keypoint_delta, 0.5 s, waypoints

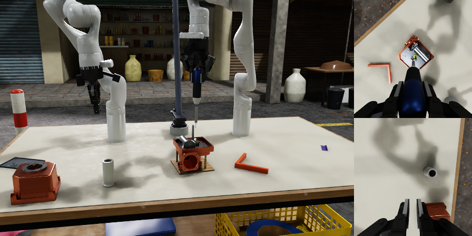R -285 245 1077, 7 100 2, 16 1 -99, 12. L 78 148 1184, -2 100 -3, -87 0 49, 32. Camera 513, 0 25 97, 100 0 0

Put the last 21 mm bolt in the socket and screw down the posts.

R497497493485500492483500500 L501544498530501486475500517
